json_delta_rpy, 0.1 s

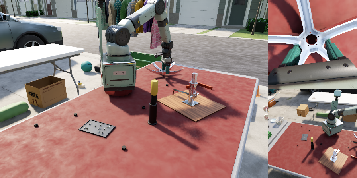R 426 235 45, 1 0 -100, -4 100 0, 70. Camera -134 -1239 548, 18 90 -40, 98 -19 1

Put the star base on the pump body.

{"arm": {"position": {"x": 4.3, "y": -8.1, "z": 9.3}, "rotation": {"roll": 0.1, "pitch": 0.0, "yaw": 0.7}, "grip": 0.64}}
